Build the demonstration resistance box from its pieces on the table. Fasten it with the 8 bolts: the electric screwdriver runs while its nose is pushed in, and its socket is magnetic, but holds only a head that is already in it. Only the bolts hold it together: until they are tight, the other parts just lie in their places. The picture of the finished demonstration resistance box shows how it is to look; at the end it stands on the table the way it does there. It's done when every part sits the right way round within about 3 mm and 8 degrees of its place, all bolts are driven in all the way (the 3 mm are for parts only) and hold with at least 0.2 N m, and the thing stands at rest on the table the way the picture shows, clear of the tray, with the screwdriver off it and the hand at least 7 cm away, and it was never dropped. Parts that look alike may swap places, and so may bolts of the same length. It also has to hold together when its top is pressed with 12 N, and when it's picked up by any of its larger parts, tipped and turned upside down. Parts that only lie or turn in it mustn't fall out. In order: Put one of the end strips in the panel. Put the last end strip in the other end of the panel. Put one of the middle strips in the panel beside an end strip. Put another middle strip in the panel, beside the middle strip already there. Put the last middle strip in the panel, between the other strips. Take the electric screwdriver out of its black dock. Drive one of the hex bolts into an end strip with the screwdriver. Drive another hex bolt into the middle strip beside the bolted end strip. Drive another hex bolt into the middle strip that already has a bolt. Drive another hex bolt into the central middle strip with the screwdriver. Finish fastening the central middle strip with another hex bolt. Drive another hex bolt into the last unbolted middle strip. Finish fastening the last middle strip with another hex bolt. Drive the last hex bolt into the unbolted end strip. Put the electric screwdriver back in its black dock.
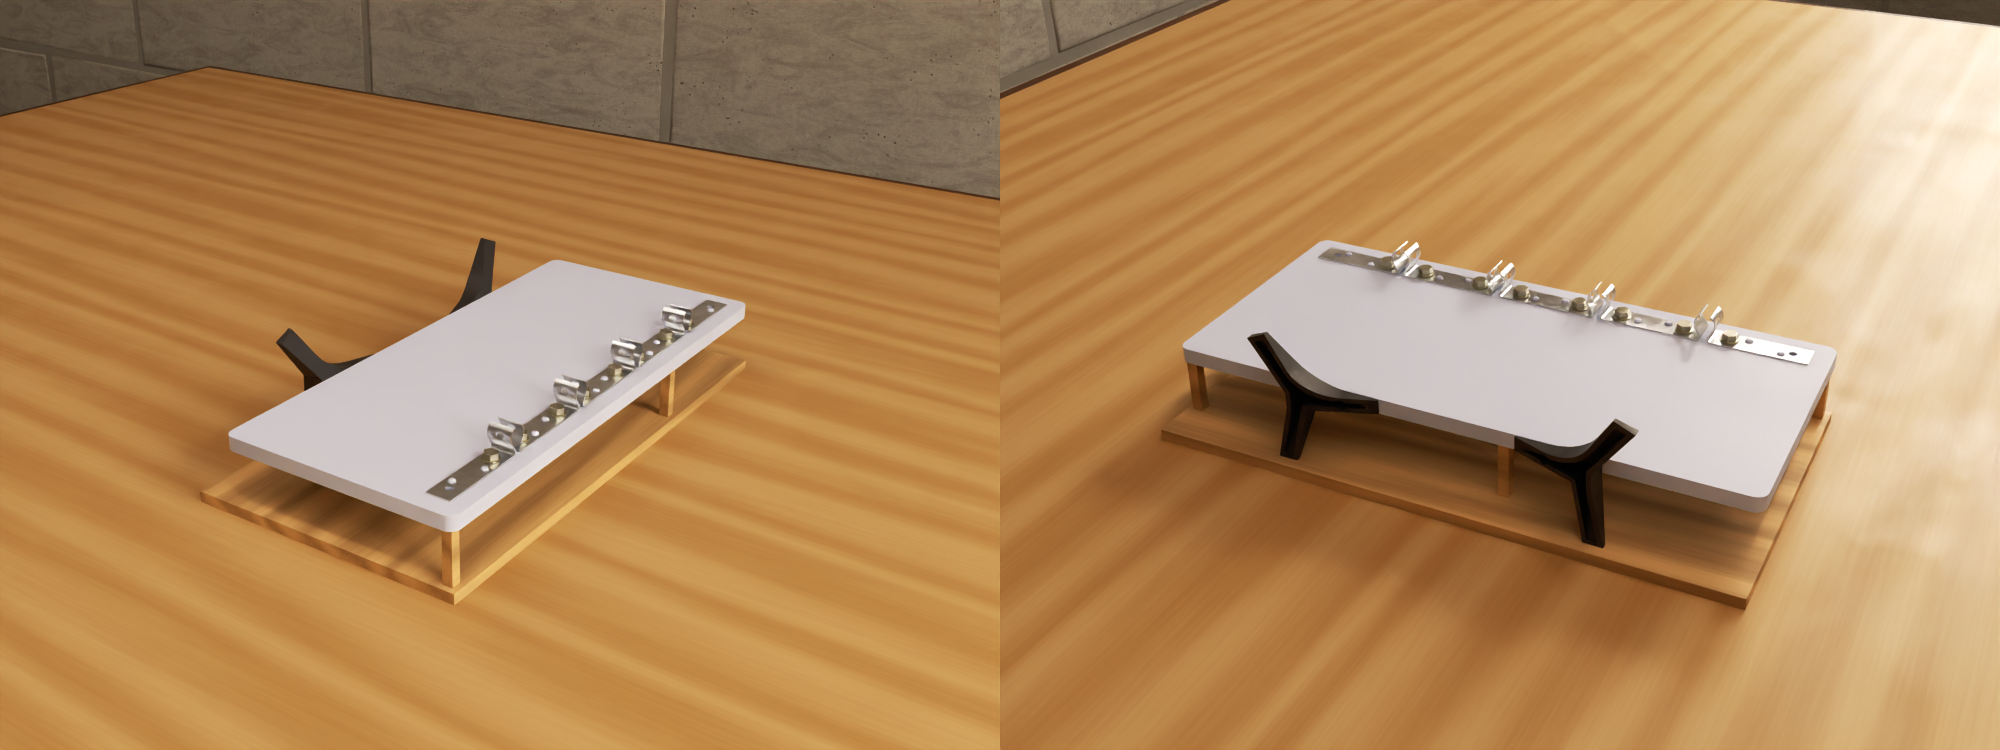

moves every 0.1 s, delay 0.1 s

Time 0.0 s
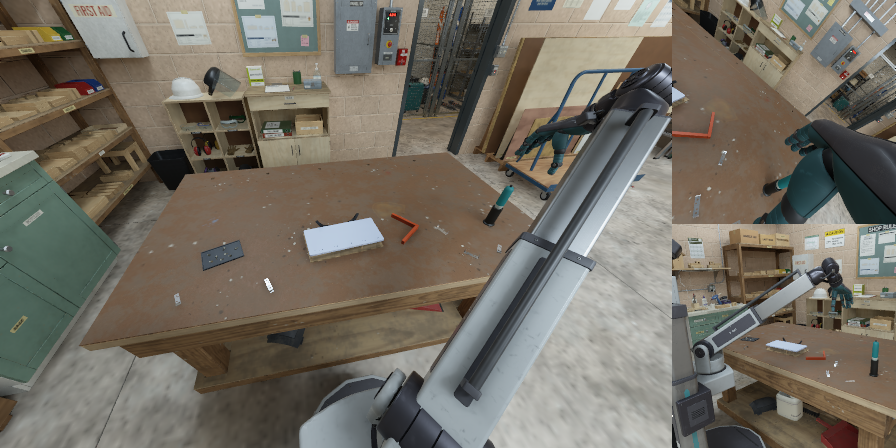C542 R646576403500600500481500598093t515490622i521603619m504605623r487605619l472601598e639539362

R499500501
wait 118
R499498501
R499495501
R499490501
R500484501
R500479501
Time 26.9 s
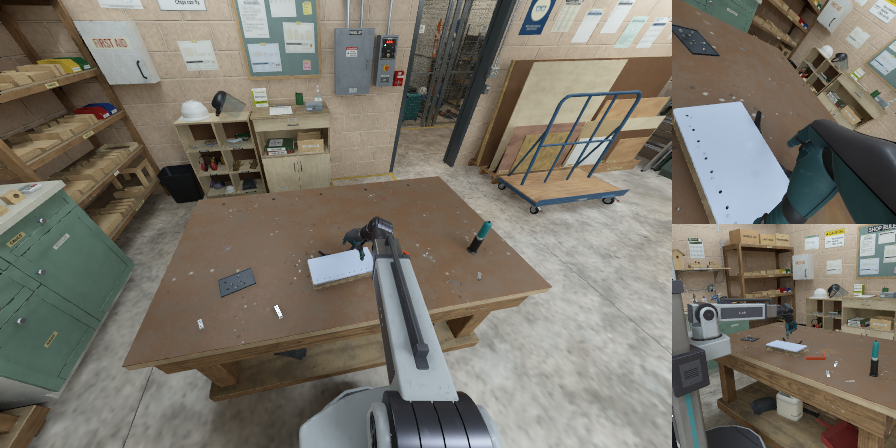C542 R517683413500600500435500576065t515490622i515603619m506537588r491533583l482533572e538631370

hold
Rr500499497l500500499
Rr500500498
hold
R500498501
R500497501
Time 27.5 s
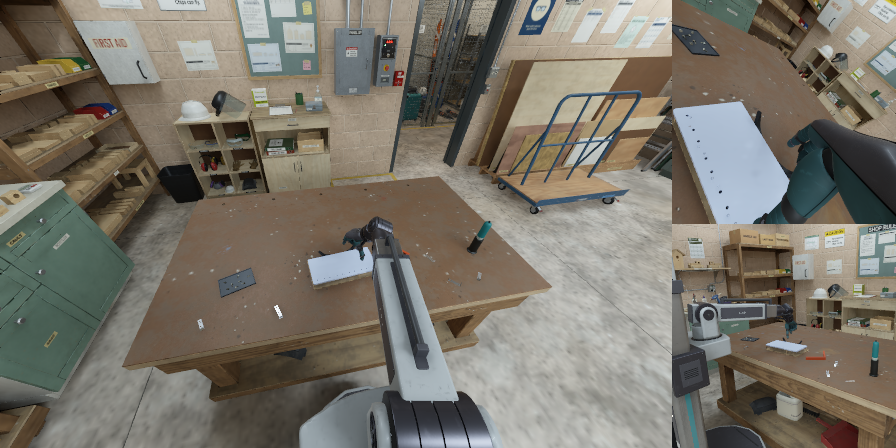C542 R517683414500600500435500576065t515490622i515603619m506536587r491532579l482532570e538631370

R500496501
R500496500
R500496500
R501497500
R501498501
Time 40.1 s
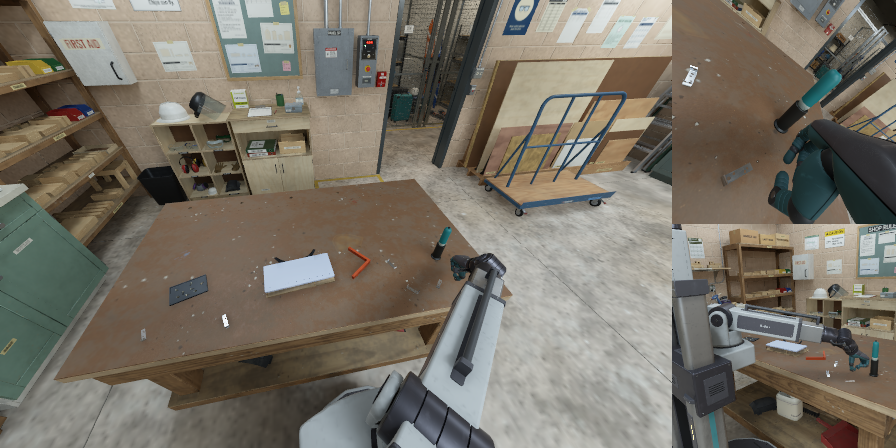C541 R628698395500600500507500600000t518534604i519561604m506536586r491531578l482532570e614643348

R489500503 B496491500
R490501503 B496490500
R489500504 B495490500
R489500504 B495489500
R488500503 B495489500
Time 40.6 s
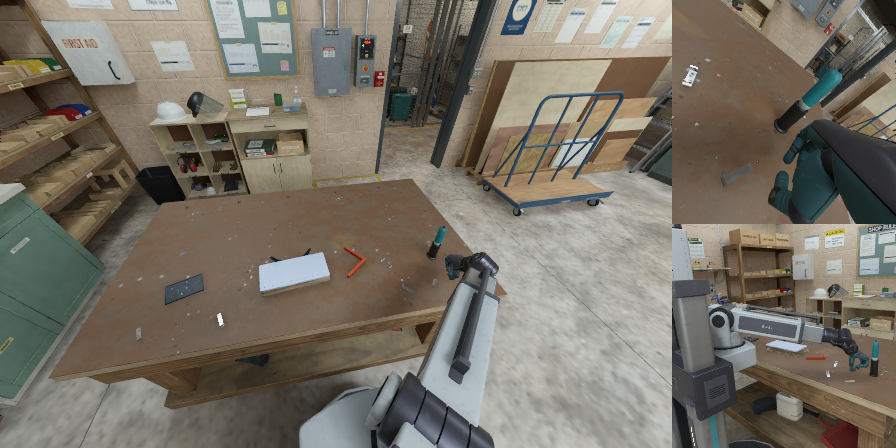C542 R620701392500600500510500599000t518534604i519561604m506536586r491531578l482532570e605645345

R487501504 B495488500
R486500504 B495488500
R486500504 B495487500
R486500504 B494487500
R486500504 B494487500
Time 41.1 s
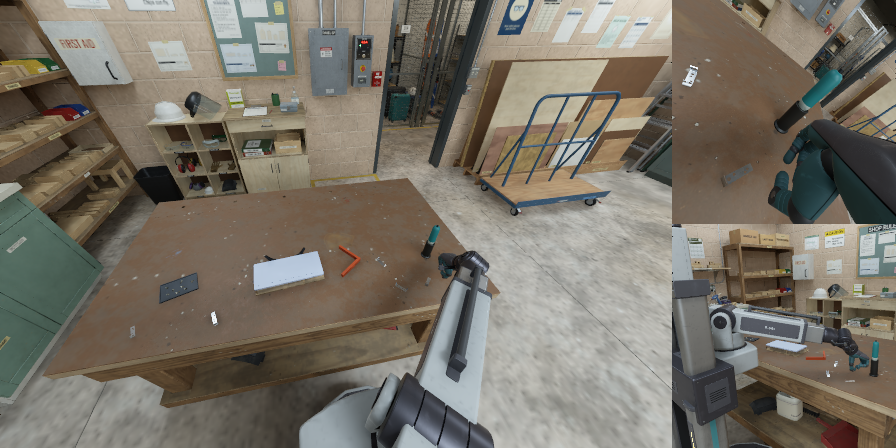C541 R614698397500600500508500600000t518534604i519561604m506536586r491531578l482532570e601643349

R485500504 B494486500
R485500504 B494486500
R485501504 B494486500
R484500505 B494485500
R484500505 B493485499
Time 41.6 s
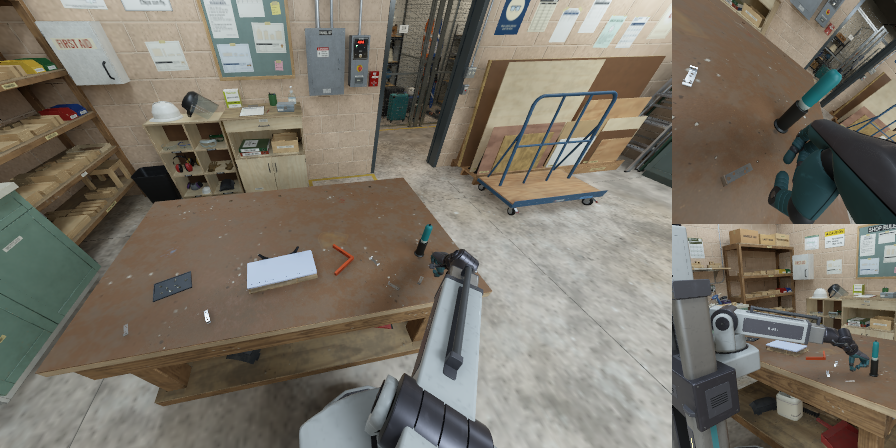C542 R604701396500600500509500600000t518534604i519561604m506536586r491531578l482532570e592645348

R484500504 B493485499
R483500504 B493484500
R483501505 B493484500
R483501505 B493484500
R483500504 B493484500
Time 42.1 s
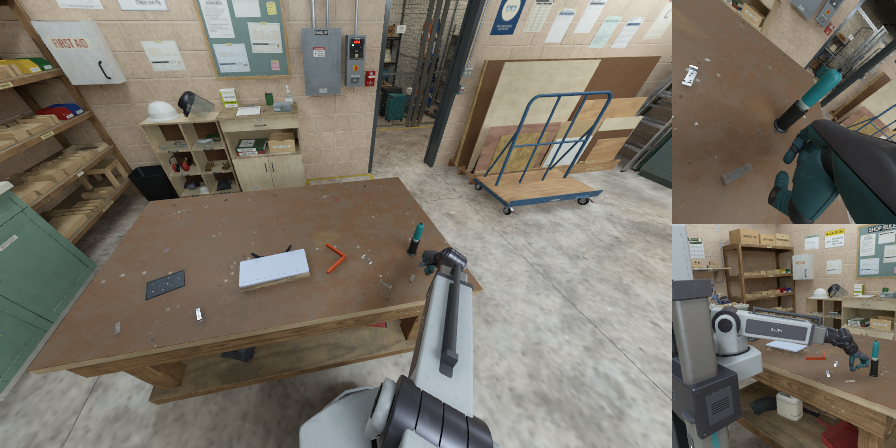C542 R598698397500600500508500600000t518534604i519561604m506536586r491531578l482532570e588642347

R483500505 B493484500
R483500505 B493484500
R482500505 B493484500
R483500505 B493483500
R483501505 B493483500
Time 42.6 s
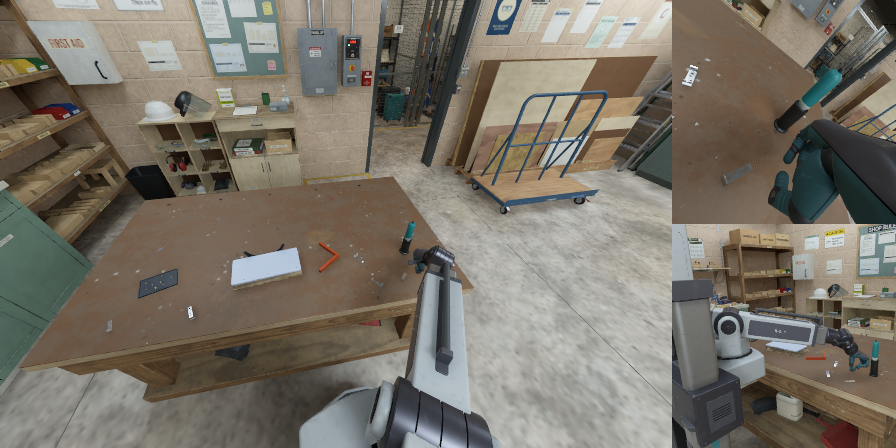C542 R585698399500600500508500600000t518534604i519561604m506536586r491531578l482532570e577642349

R483501505 B493484500
R482500504 B493484500
R482500504 B493484500
R483500505 B493484500
R483500505 B493484500
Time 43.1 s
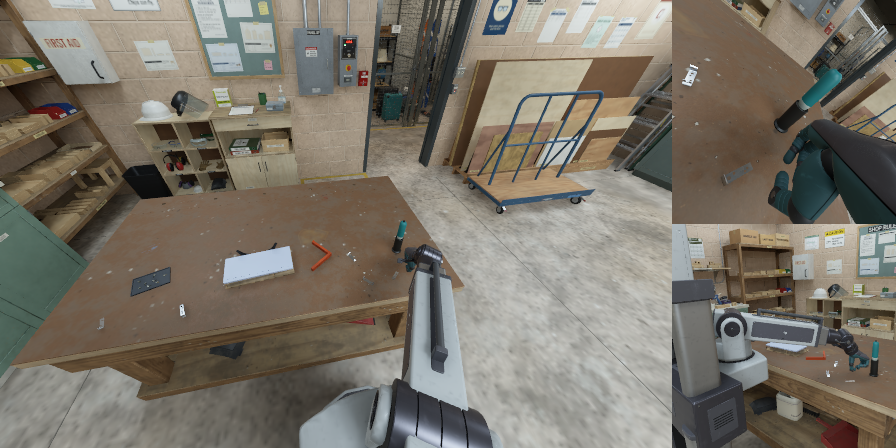C542 R580702405500600500508500600000t518534604i519561604m506536586r491531578l482532570e573647354

R483500505 B493484500
R484500505 B493484500
R484500505 B494484500
R484500504 B494485500
R484501504 B493485500
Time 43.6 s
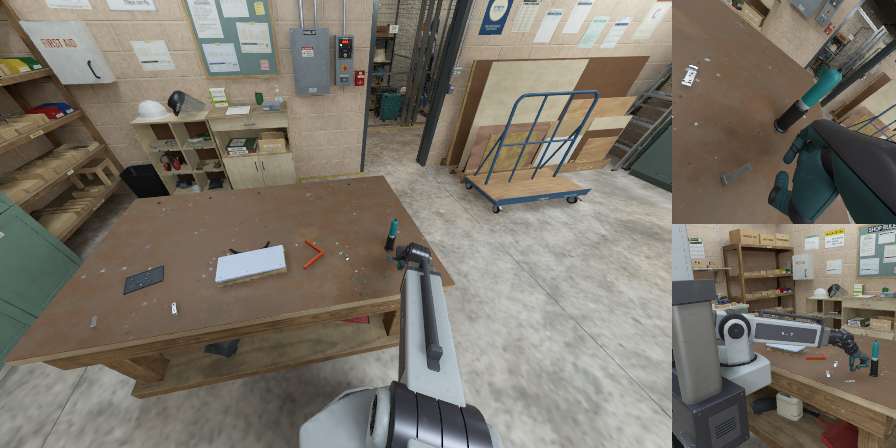C542 R568701406500600500508500600000t518534604i519561604m506536586r491531578l482532570e563645355

R484500504 B493485500
R486500504 B494486500
R485500505 B494486500
R485501504 B494486500
R486500504 B494487500
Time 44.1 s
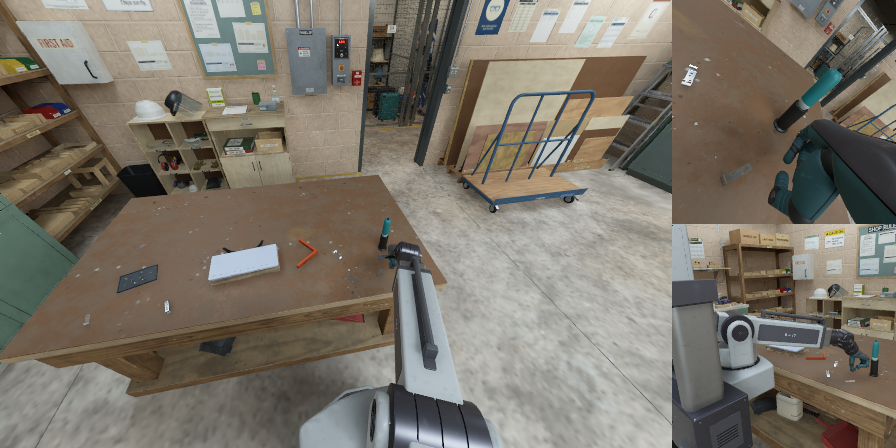C542 R558697409500600500509500600000t518534604i519561604m506536586r491531578l482532570e554642357

R487500504 B495487500
R487500504 B495488499
R488501504 B495488499
R488500503 B495488500
R488500503 B495489500
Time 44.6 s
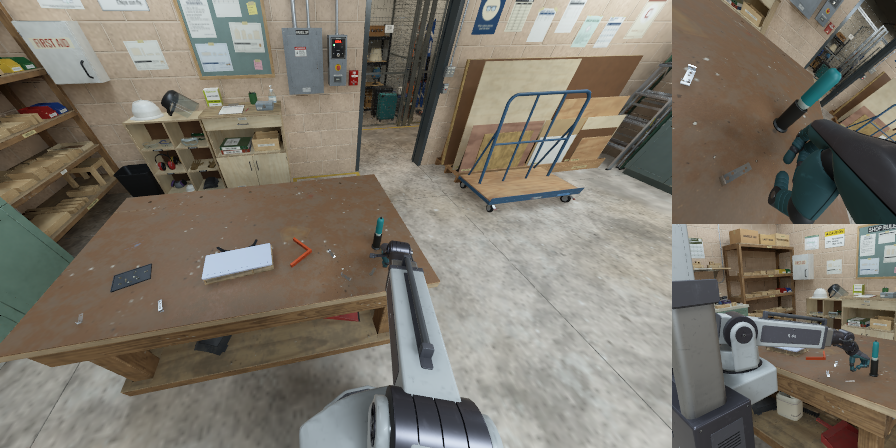C542 R558702408500600500508500600000t518534604i519561604m506536586r491531578l482532570e557646356

R489500504 B495490500
R489500503 B495490500
R490501503 B496490500
R491501503 B496491500
R491500503 B496492500
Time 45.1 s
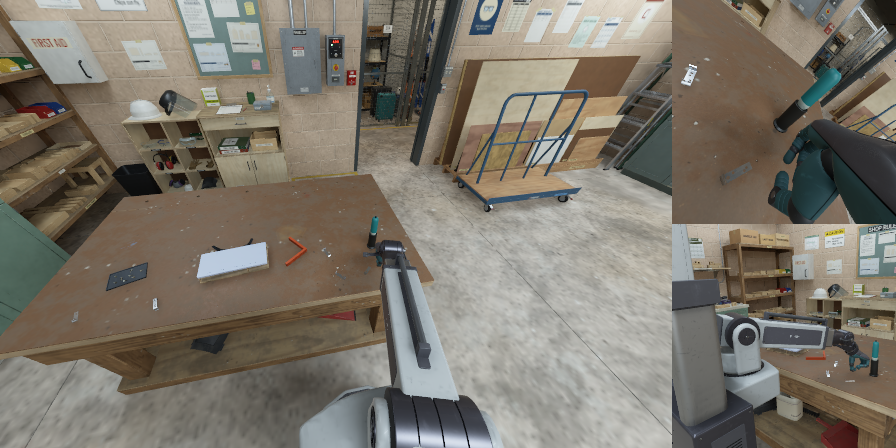C542 R550699410500600500508500600000t518534604i519561604m506536586r491531578l482532570e550644358

R491500502 B497492500
R492500503 B497492500
R494501503 B497493500
R495500502 B497494500
R494500502 B498495500
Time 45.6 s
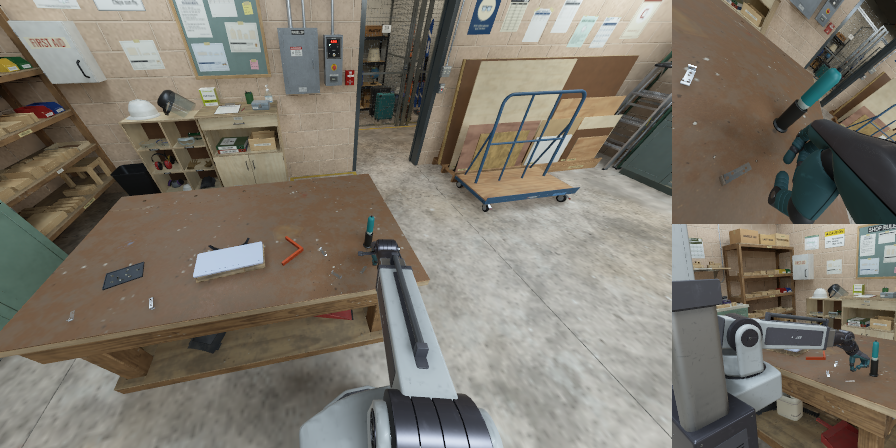C542 R542703406500600500508500600000t518534604i519561604m506536586r491531578l482532570e542647354

R495500502 B498495500
R495501502 B498496500
R497500501 B499497500
R497500501 B499497500
hold
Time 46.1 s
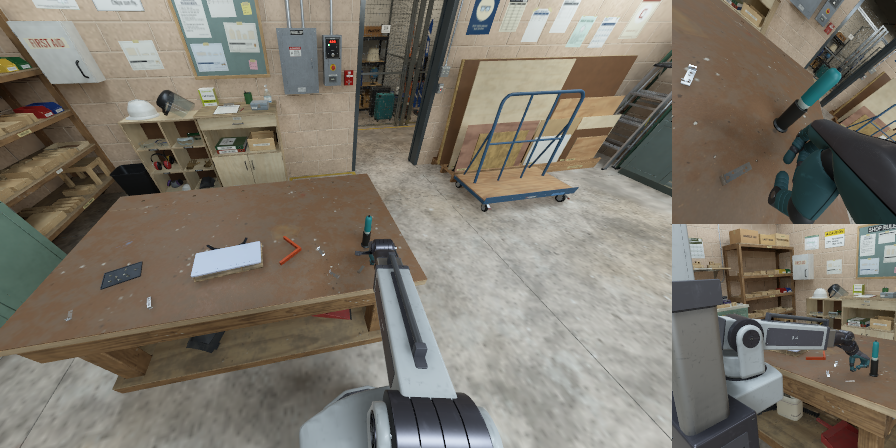C542 R534697414500600500508500600000t518534604i519561604m506536586r491531578l482532570e535641361

R499500501 B499498500
hold
hold
hold
hold
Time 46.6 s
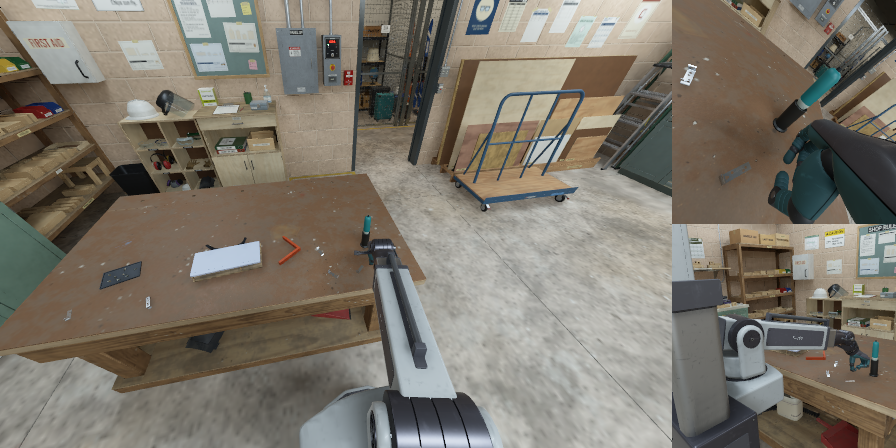C542 R533697414500600500508500600000t518534604i519561604m506536586r491531578l482532570e534641362

hold
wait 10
R500500501500499499500
R500501502499497498500
R500502503498493496500
R499502504497487493500
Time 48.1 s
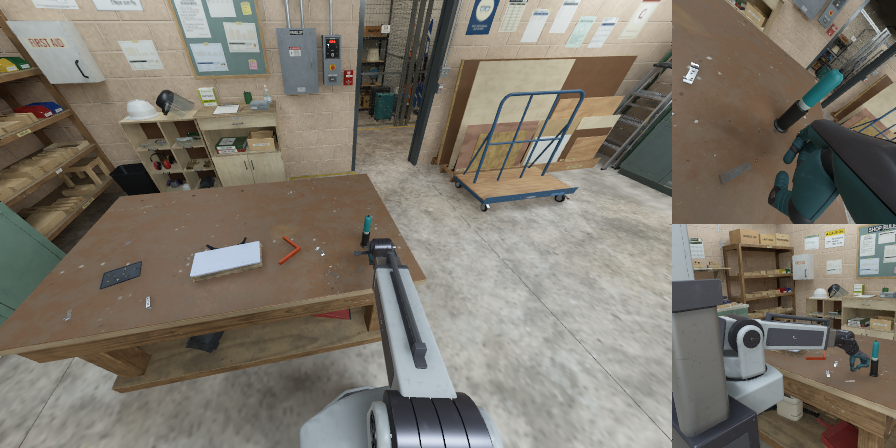C542 R534697414505600498501502600000t518534604i519561604m506536586r491531578l482532570e534641363

R499503505496482490500
R498504506495478488500
R498505506494476488500
R499505507494475488500
R498505506495475489500
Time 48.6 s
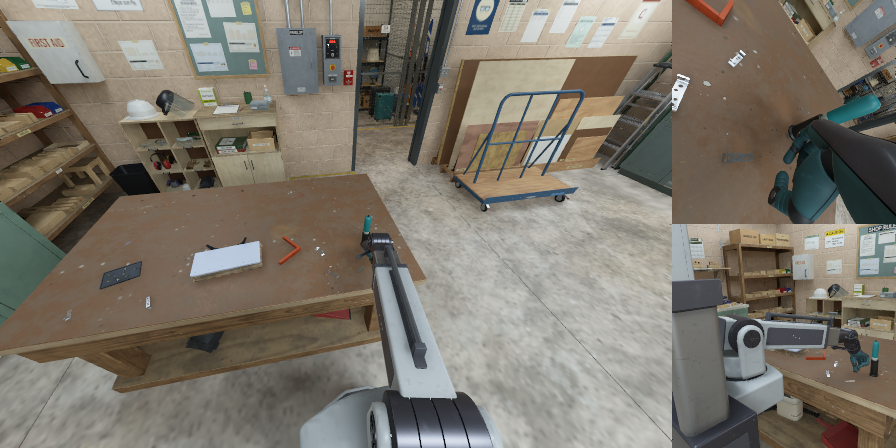C542 R534699417526597496465513593000t518534604i519561604m506536586r491531578l482532570e533641370

R498505505494475490500
R497504504493475490500
R497504504493474491500
R497504503493474492500
R497504501493474493500
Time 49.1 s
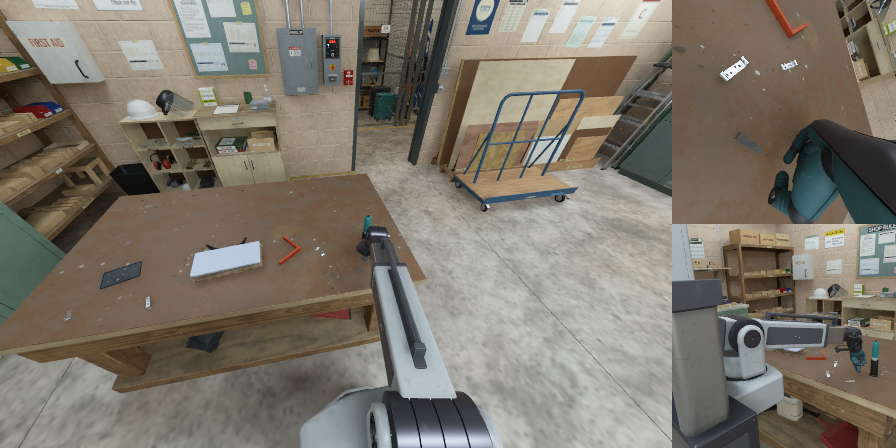C542 R533701419545589503428534560000t518534604i519561604m506536586r491531578l482532570e532641379

R496505500492474494500
R495505499492474495500
R496504498491473496500
R495503497491473498500
R495503496491474499500
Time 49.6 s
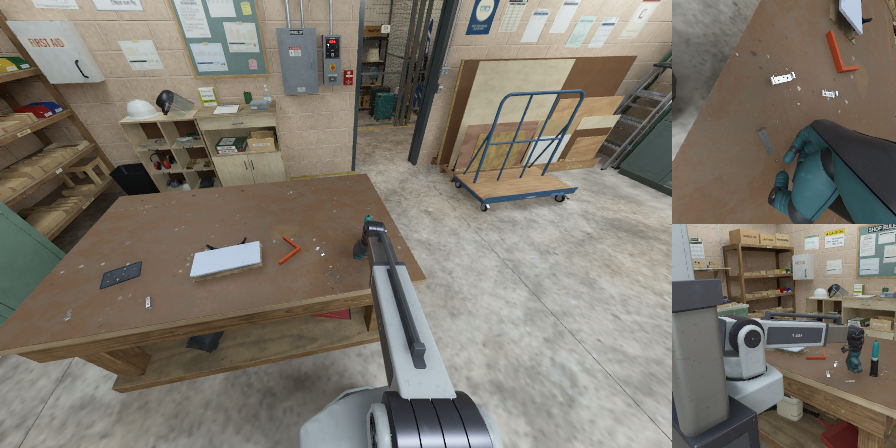C542 R530703418548587512413545518000t518534604i519561604m506536586r491531578l482532570e531642386

R494504495491474500500
R494504495490473501500
R494503494490473502500
R493503493491474503500
R493503493491475505500
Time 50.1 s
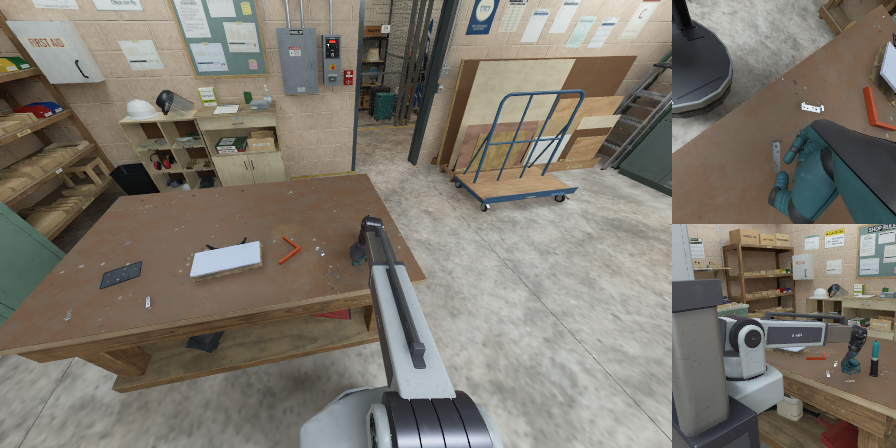C542 R526705414536591520417541462000t518534604i519561604m506536586r491531578l482532570e530643393

R492503493490475506500
R492503492490475507500
R492503492491475508500
R493503493492478508500
R494502494493483507500
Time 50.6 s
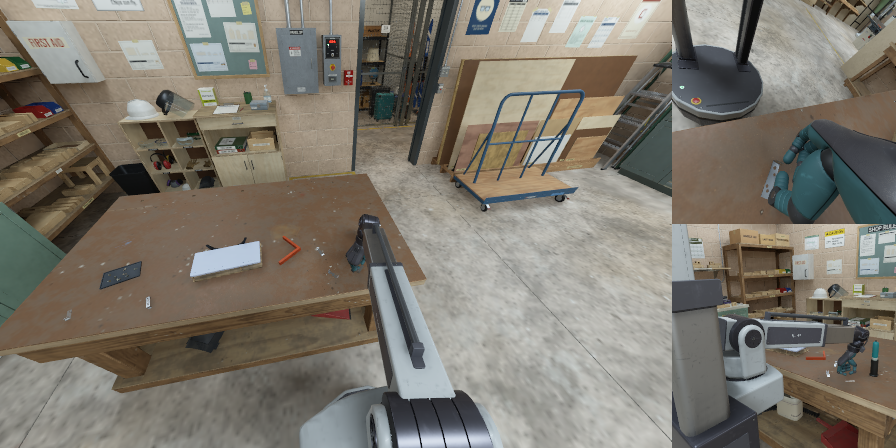C542 R521707410514598517439522424000t518534604i519561604m506536586r491531578l482532570e528646400

R496502496495489505500
R498501498497493503500
hold
hold
hold
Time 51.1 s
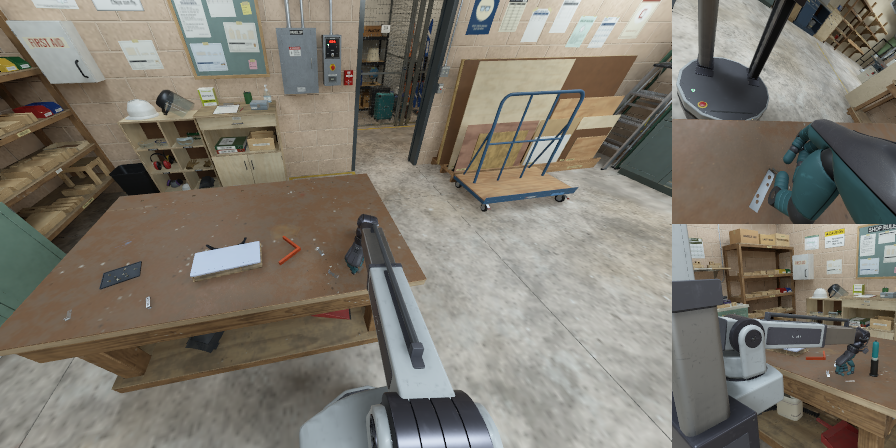C542 R520707409509599514445517418000t518534604i519561604m506536586r491531578l482532570e528648402

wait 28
R500501501
R501503501
R501507500
R501511500
R501513501
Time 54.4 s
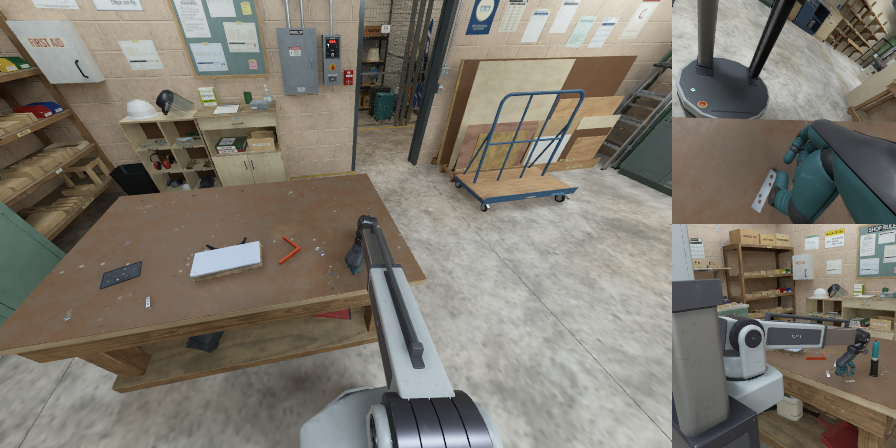C542 R520711409509599514445517418000t518534604i519561604m506536586r491531578l482532570e528650402

R501514501
R501512501
R501508500
R501505500
R500503500
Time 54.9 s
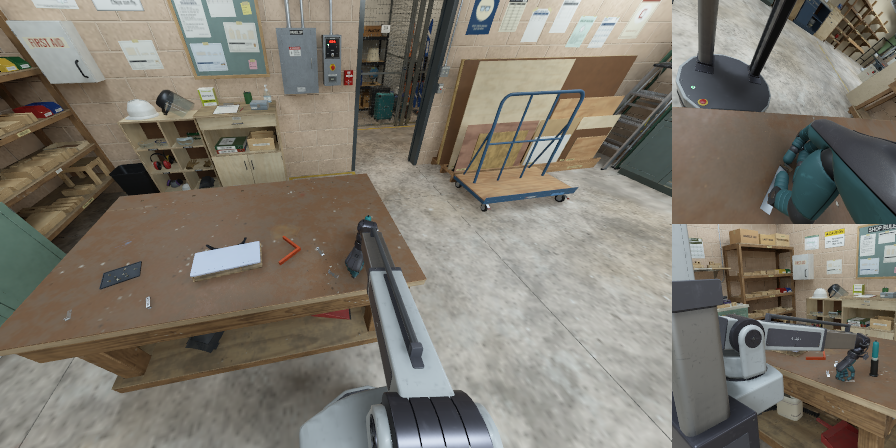C542 R520715409509599514445517418000t518534604i519561604m506536586r491531578l482532570e528655403

R500502500
Rt500502500i500498500
Rt500505500i500496500
hold
Ri501496500
Rt500502500i501496499
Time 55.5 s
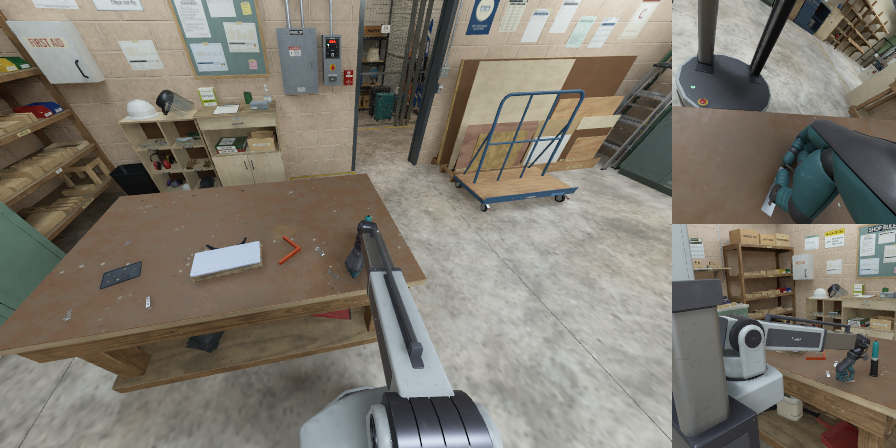C542 R520716409509599514445517418000t518538604i519557603m506536586r491531578l482532570e528655402

Rt500502500i501496499
Rt500502500
Rt500499499i500499499
Rt500501498i500497498m500499498r500499497l501500499
Rm500498496r500499496l501499496
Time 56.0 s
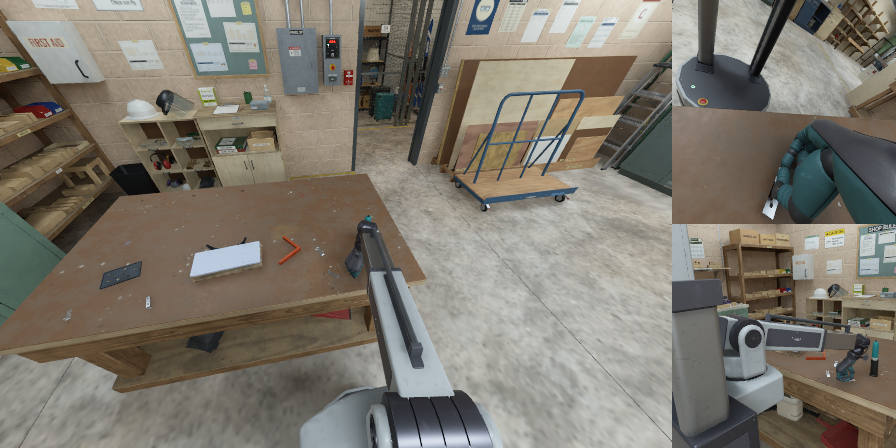C542 R520716409509599514445517418000t517539604i520553602m506536586r491531578l482532570e528655402

Rt501504498i501497498m500498496r500499496l502499496
Rm500498496r500499496l502499496
Rm500498496r500499496l501500496
R500499501i500497499m500499496r500499496l501499496
R500497501m501499496r500499496l501500497
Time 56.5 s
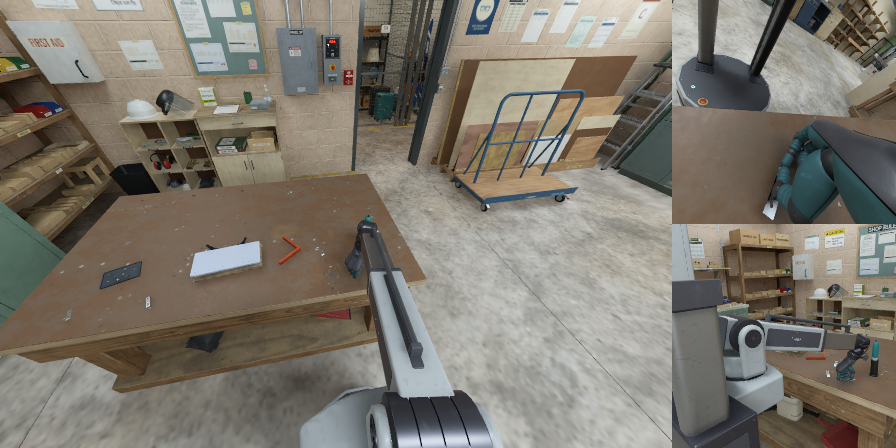C542 R520716409509599514445517418000t518540603i521553602m506533580r492530573l483531563e528655403

R500496500m501499496r500499496l501500497
R500494500t500504498i500497498m500499496r500499496
R501490500m500500497r500500496
R501488500
R500489501m500501498r500500497
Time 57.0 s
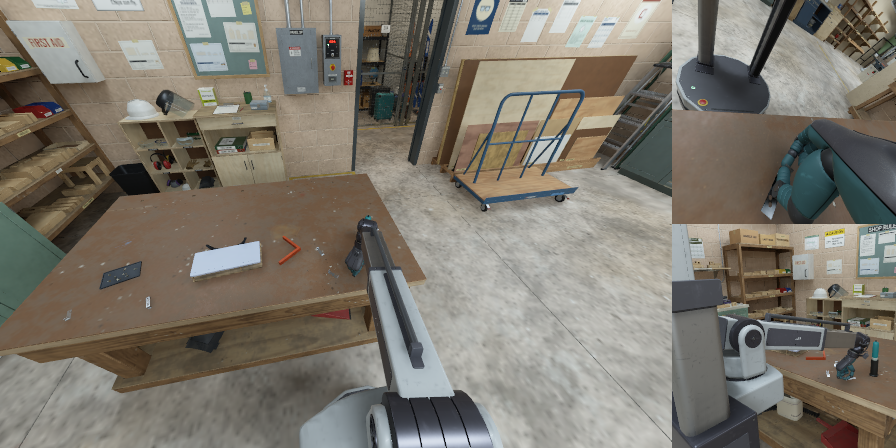C542 R520711409509599514445517418000t517540603i520552602m507532574r492529568l484531559e528652402

R500491501r500500497
R500493501
R500496501
hold
hold
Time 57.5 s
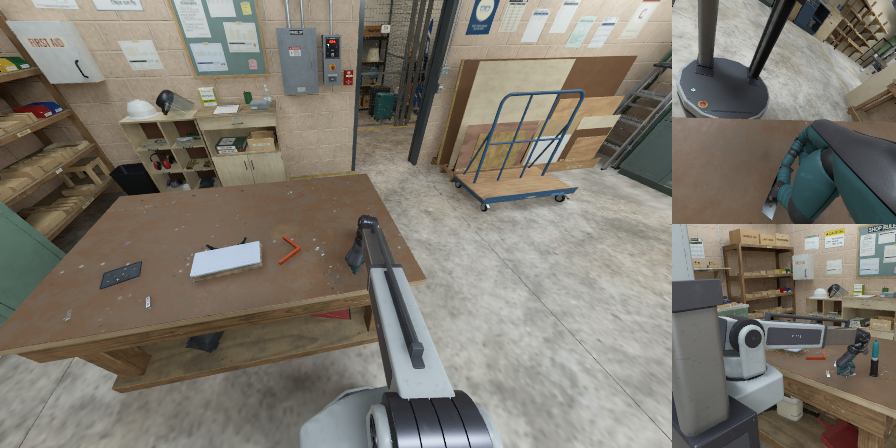C542 R520708409509599514445517418000t517540603i520552602m507533573r492529567l484531559e528649402

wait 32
R501497500
R501492500
R500484500
R500475501
R500470501
